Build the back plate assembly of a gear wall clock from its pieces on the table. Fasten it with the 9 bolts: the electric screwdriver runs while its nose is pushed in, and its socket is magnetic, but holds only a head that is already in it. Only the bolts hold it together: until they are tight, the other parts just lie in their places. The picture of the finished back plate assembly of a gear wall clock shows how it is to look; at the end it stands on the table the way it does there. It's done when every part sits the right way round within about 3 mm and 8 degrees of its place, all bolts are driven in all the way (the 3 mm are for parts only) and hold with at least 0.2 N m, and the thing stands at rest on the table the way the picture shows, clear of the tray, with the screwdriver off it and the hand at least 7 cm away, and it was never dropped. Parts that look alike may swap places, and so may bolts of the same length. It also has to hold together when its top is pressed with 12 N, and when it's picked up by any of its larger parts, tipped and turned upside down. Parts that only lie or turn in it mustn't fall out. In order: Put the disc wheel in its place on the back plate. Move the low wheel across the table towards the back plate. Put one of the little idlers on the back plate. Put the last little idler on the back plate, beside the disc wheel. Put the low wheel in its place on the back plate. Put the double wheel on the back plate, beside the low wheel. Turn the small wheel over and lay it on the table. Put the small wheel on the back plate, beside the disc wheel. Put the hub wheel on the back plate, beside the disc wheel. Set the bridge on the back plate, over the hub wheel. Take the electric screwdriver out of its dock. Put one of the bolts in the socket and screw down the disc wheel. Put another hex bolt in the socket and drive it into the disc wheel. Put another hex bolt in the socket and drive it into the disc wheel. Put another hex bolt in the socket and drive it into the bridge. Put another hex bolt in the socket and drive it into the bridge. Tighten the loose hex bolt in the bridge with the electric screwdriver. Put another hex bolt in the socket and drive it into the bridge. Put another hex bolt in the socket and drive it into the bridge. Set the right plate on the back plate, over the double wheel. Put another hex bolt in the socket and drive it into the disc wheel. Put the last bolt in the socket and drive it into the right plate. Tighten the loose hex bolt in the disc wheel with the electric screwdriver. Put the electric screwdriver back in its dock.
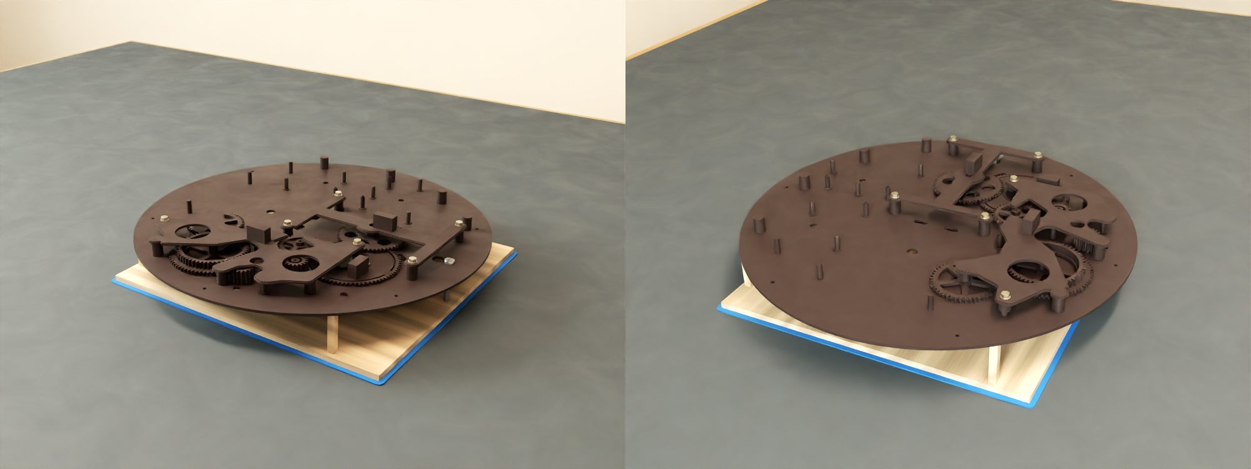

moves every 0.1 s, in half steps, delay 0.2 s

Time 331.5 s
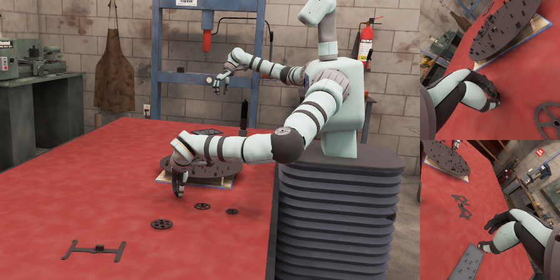C514 R519560757500600500419500441027t513520605i520559606m505559605e601534745 L484612549499600499535499406015t513474605i520446605m506447605e554556495

hold
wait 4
Lt501497500
hold
hold
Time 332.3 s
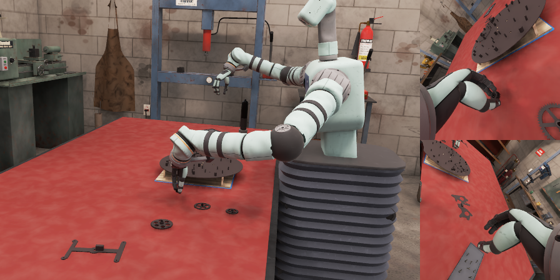C514 R519560757500600500419500441027t513520605i520559606m505559605e601534745 L484609549499600499535499406015t513474605i520446605m506447605e554555494

hold
hold
hold
hold
hold
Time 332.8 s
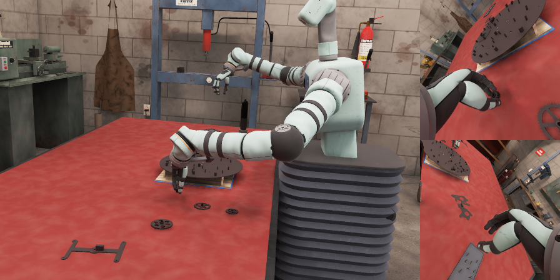C514 R519560757500600500419500441027t513520605i520559606m505559605e601534745 L484610549499600499535499406015t513474605i520446605m506447605e554555494

hold
hold
Lt500498499
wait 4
L502490500
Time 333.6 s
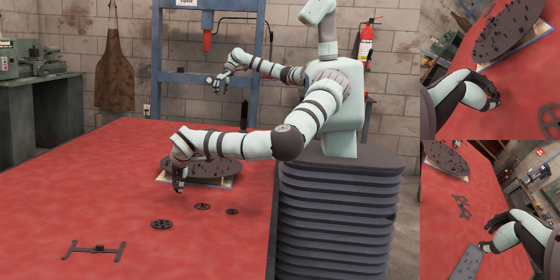C514 R519560757500600500419500441027t513520605i520559606m505559605e601534745 L484610549499600499535499406015t513474605i520446605m506447605e554555494

L504478499
L504462499500498500500
L504446501500496500500
L505442519500494500500
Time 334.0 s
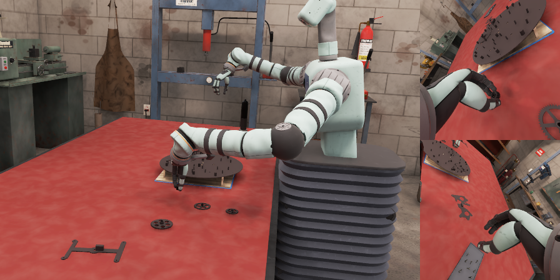C514 R519560757500600500419500441027t513520605i520559606m505559605e601534745 L484605549499600499536499407015t513474605i520446605m506447605e554552493

L505450548502494498500
L507464574500492498500
L509482592500492498500
L513492599500492500500
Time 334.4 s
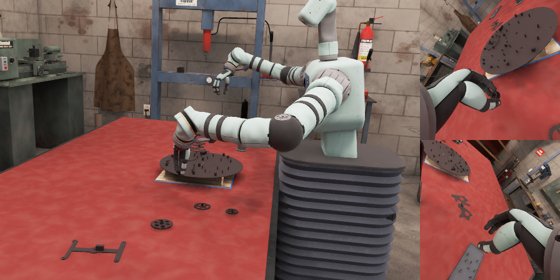C514 R519560757500600500419500442027t513520605i520559606m505559605e601534745 L485595559500600498540499409015t513474605i520446605m506447605e550548494

L517496599500490500500
L517496599500490500500t499497499
L515496599500492500500e458528559
L513496599500492498500
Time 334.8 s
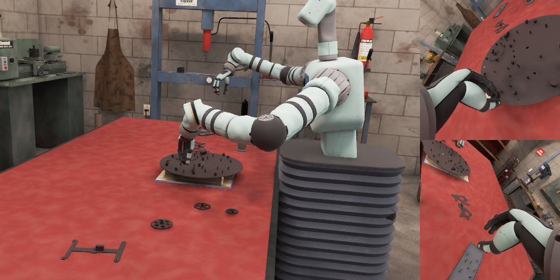C514 R519560757500600500419500441027t513520605i520559606m505559605e601534745 L488595582501600498547498412015t513474604i520446605m506447605e541551503

L515498599500492498500t500498500
L516498597500492500500
L516496597502490500500
L513496591502492500500
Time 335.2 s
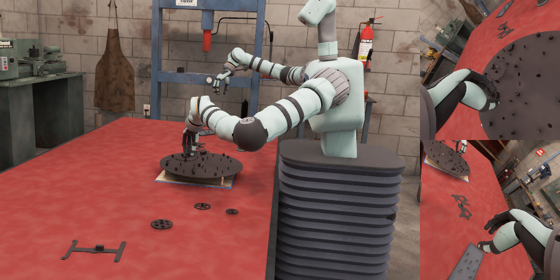C514 R519560757500600500419500441027t513520605i520559606m505559605e601534745 L491595604502600497552496415015t512474605i520446605m506447605e532556519

L508496584500494500500
L507498574500494500500t501497499
L507502560500494500500
L507506546500494502500
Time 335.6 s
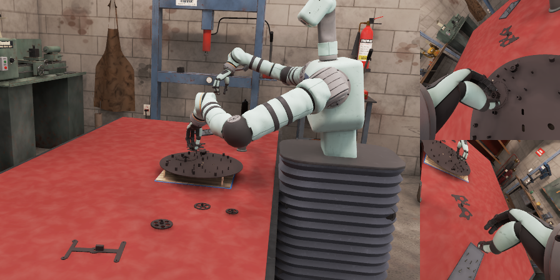C514 R519560757500600500419500441027t513520605i520559606m505559605e601534745 L493595623503600497557496418015t512474605i520446605m506447605e526558535

L507514535
L503518524502498500500t500498500
L503518510
L502512502
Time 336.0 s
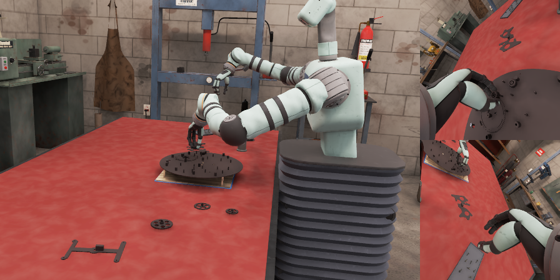C514 R519560757500600500419500441027t513520605i520559606m505559605e601534745 L493598632504600497560496420015t513474604i520446605m506447605e526560543

hold
hold
hold
hold
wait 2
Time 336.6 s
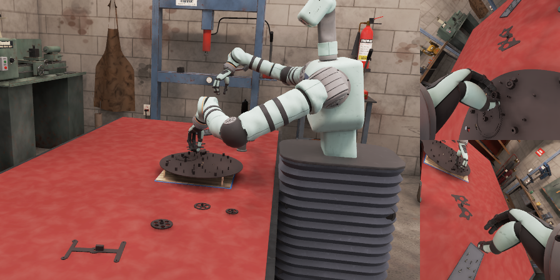C514 R519560757500600500419500441027t513520605i520559606m505559605e601534745 L494600633504600498560496420015t513474605i520446605m506447605e526561544

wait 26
L502498498500500502500t501497499
L501502496503500504500
L501502496
hold
hold
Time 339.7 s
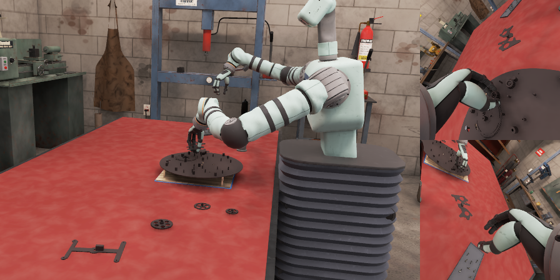C514 R519560757500600500419500441027t513520605i520559606m505559605e601534745 L493601632502600499560498420015t513474605i520446605m506447605e527562543

hold
hold
Lt500498499
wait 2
L500498498
L498500500
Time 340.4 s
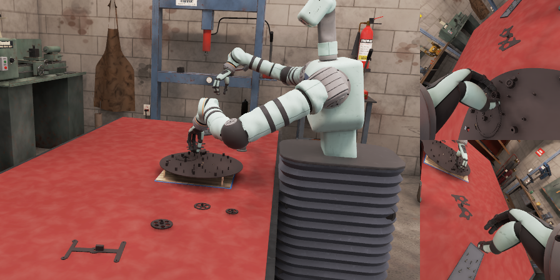C514 R519560757500600500419500441027t513520605i520559606m505559605e601534745 L493601632502600499560498420015t513474604i520446605m506447605e527562543

L498502500
L498502500t499498500
L500502500
L502502498
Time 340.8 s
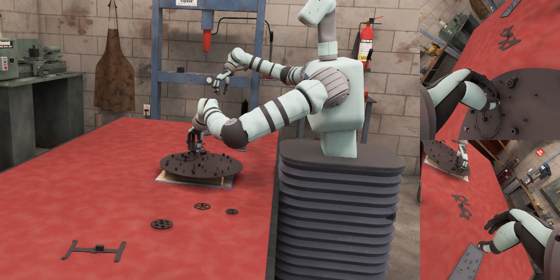C514 R519560757500600500419500441027t513520605i520559606m505559605e601534745 L493602633502600499560498420015t513474604i520446605m506447605e527562544

hold
hold
hold
Lt501497500
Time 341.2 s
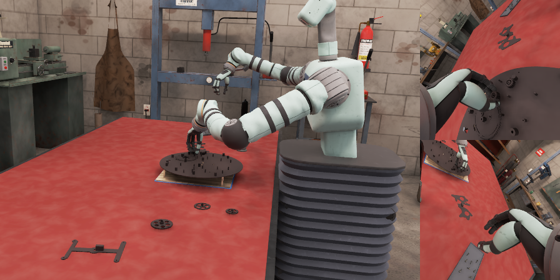C514 R519560757500600500419500441027t513520605i520559606m505559605e601534745 L493602633502600499560498420015t512474605i520446605m506447605e527562544

hold
hold
hold
Lt500497499
